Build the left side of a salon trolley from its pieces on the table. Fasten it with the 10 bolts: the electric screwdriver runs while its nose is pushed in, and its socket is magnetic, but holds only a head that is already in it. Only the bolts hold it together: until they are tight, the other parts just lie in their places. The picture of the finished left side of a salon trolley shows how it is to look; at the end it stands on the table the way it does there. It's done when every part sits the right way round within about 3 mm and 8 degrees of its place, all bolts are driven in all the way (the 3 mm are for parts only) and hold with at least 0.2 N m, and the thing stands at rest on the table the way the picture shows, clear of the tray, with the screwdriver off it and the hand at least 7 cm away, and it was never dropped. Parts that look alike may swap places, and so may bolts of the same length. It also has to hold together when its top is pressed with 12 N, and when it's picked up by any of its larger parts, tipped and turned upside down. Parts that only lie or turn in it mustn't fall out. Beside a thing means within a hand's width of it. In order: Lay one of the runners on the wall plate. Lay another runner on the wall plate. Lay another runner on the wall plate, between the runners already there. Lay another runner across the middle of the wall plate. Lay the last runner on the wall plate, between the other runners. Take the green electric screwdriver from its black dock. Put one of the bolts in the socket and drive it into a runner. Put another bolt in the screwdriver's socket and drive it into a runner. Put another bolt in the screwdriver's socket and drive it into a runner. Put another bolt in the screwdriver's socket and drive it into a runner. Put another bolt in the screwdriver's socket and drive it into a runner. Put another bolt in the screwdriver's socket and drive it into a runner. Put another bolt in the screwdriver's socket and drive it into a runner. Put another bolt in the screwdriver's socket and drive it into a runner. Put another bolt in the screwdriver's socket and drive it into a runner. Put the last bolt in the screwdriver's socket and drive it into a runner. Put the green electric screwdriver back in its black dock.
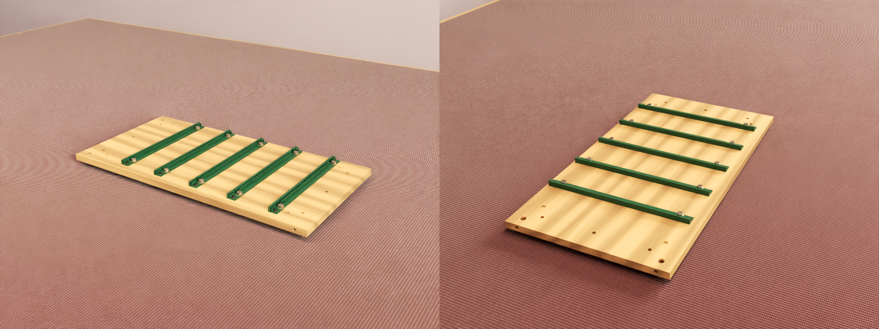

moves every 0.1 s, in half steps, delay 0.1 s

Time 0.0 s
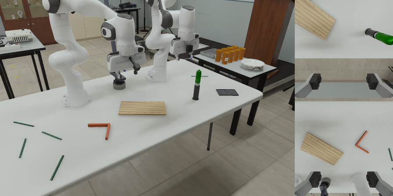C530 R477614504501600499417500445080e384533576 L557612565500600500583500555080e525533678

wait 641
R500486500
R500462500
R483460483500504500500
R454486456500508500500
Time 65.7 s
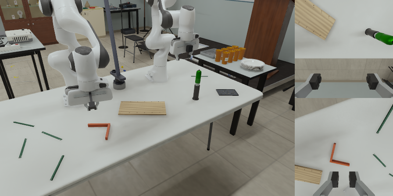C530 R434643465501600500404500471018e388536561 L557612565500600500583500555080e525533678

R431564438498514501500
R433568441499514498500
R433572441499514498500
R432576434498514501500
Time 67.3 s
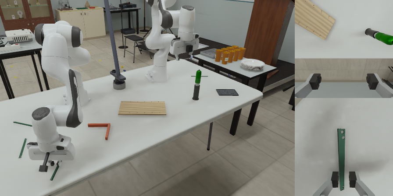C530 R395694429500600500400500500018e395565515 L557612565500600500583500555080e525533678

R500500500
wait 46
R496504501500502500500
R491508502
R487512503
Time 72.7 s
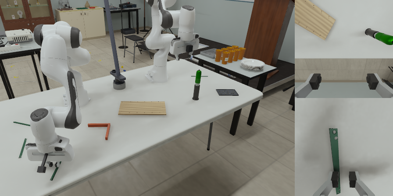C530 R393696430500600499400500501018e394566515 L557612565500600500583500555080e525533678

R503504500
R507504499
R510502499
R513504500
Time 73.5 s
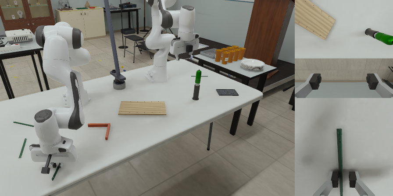C530 R397697430500600499400500501018e395567514 L557612565500600500583500555080e525533678

R514490498
R516492500
R518498500
R517500501
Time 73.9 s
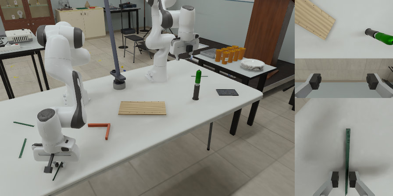C530 R400696429500600499400500501018e397566515 L557612565500600500583500555080e525533678

R516500500
R516498500
R513498500
R503496500
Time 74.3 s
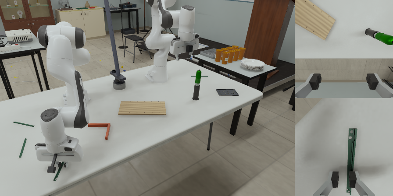C530 R403696429500600499400500501018e398567515 L557612565500600500583500555080e525533678

R493494501
R484494500
R482498500
R483500499
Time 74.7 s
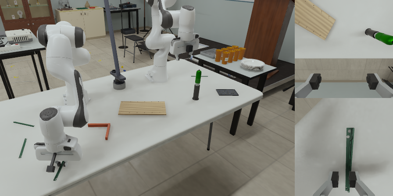C530 R402695429500600499400500501018e398566516 L557612565500600500583500555080e525533678

R487500500
hold
hold
hold
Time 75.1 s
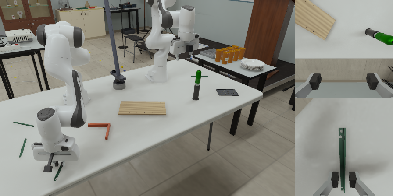C530 R400695430500600499400500501018e397566515 L557612565500600500583500555080e525533678

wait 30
R500502500
R500504500
R500508500
R500510500
R500510500
R500508500499500498495
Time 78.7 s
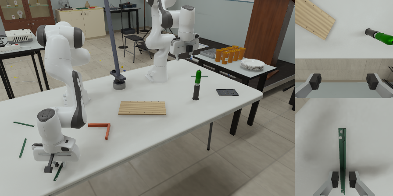C530 R400697430500600499400500501018e397567515 L557612565500600500583500555080e525533678

hold
hold
R500500500500500500496
hold
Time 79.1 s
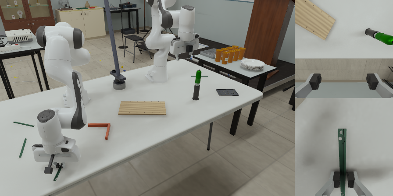C530 R400698430500600499400500501013e396567514 L557612565500600500583500555080e525533678

R499500498500500500497
hold
hold
hold
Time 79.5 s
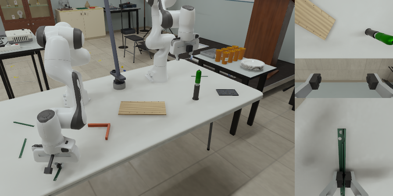C530 R400698429500600499400500501004e396567514 L557612565500600500583500555080e525533678

R500500500500500500497
hold
hold
R500500500500500500504
hold
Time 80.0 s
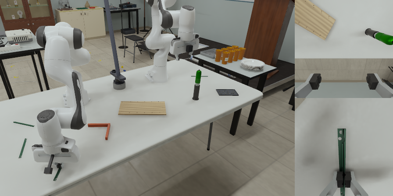C530 R400698429500600499400500501003e396567514 L557612565500600500583500555080e525533678

hold
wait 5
Re493498498
hold
hold
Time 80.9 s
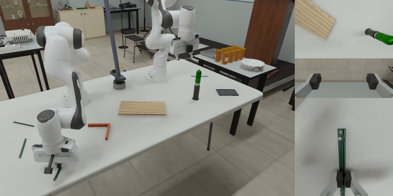C530 R400698429500600499400500501004e396567514 L557612565500600500583500555080e525533678

hold
R500500500
hold
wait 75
R501484502 L501486502
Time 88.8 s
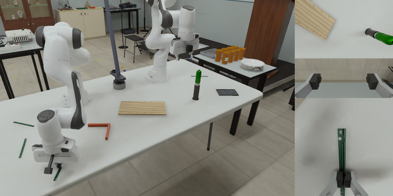C530 R400698429500600499400500501004e396567514 L557612565500600500583500555080e525533678

R503460503 L501464504
R522442516 L517464520500496500500
R546440537 L540488540500490500460
R574454555 L564524553500484500460
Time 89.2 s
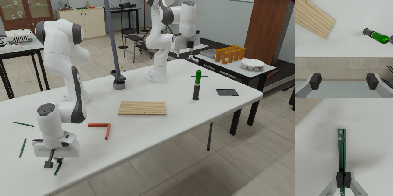C530 R401691431501600498400501501004e395562518 L558606567500600500583500556080e524533680

R586476560 L576544548500482500460
R593496562 L582558543501482502460
R593500562 L583558544500484500462
R590496565 L581556551500484500500
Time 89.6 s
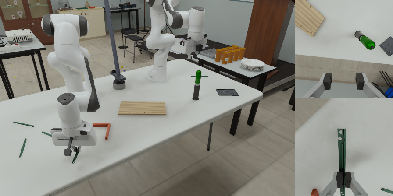C530 R421685444500600499400500502004e401555527 L575616578499600500575500567036e524533682

R588496572 L579556558502484499500
R584498576 L579554564500482497500
R580498577 L576552566499482498500
R572498580 L571550570499482498500
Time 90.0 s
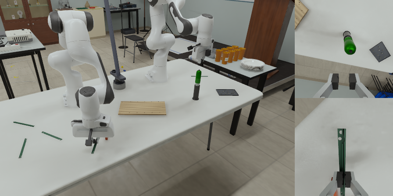C530 R439684459501600499400501501004e406552534 L592627590500600500566500575018e527533681

R570496585 L568550576502484499500
R569496589 L563548583502484499500
R567494593 L557548588500482500500
R558498598 L552546590499482498500
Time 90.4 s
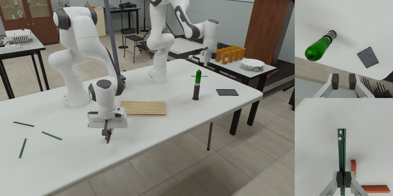C530 R454683477501600499400501501004e410549542 L606637606499600500556500583018e529533681

R552500600 L550544592500484497500
R545502604 L546544593502484499500
R542498607 L543544595502482499500
R535498605 L537542598502482499500
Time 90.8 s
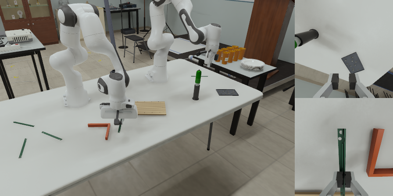C530 R465683498501600499400501502004e412546550 L616647625499600500546500589018e532533681

R529498604 L531538597502482499500
R523500607 L526538597500484500500
R520498615 L521540595499484498500
R514498617 L514546596502482499500
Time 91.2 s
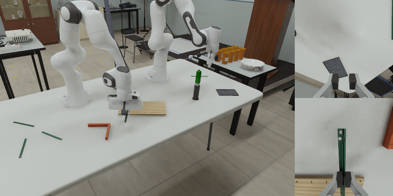C530 R471683521501600499400501502004e412543559 L623655646499600499535501594018e535534681

R507498615501498502500 L507548597502482499500
R500504613 L500546601502482499500
R496508609 L494546603502484499500
R495518595 L489548600502484499500
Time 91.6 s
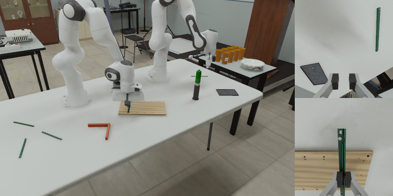C530 R472683542501600499400501501004e411541567 L624664664500600500524501597018e540534681

R499530575 L480554594500482500500
R501540550 L477562586500482500500
R501542523 L476572582502484499500
R502530506 L487574567503486500500
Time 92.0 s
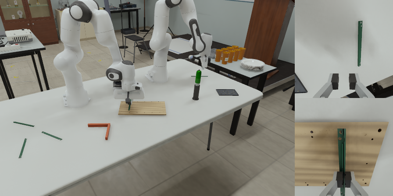C530 R472690559500600499400500501004e415542571 L620676685500600499510501599018e548536679

R502514499 L500574545503488500500
L507566523502492499500
L502556509
R498500501 L501536502
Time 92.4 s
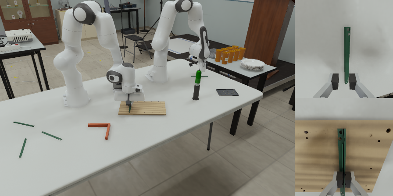C530 R472692559501600500400501501004e420545570 L619689694500600499503501600018e566543673

hold
hold
hold
hold
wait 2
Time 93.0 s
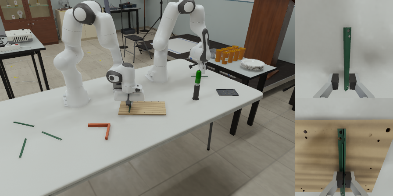C530 R472693559501600500400501501004e420545570 L619694694500600500503500600018e572546673

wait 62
R500502500 L499506511501498502500
R498504501497500500500 L495510525
R498506501 L495514525
R500506500 L499510517
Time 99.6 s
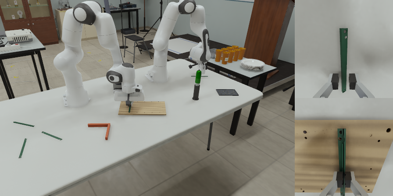C530 R472693559501600500400501501004e420545571 L619694696500600500502500600018e573547674

R499508498 L501510507
R500506500 L501506504
R500504500 L500506500
L499504498
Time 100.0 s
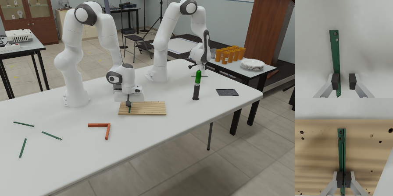C530 R472694559501600499400501501004e422546571 L619697699500600500502500600018e575548676

R500502500 L498504494
L499504490
L498504486
L500506484
